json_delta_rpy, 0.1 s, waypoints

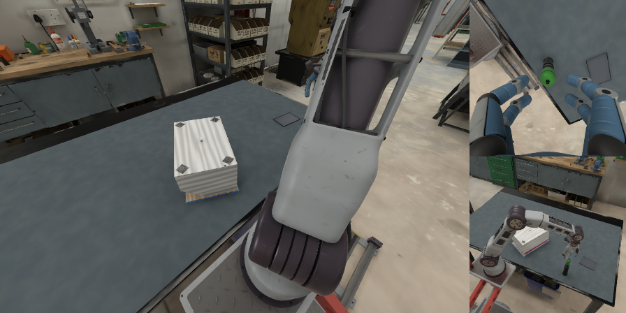R 553 -521 267, 0 2 -100, 87 -49 -1, 58, tips 19 -37 146, 18 37 146, -18 37 146, -18 -37 146. Base. Camera 292 138 569, 53 -45 -72, -65 -76 0

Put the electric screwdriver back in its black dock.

{"done": true}
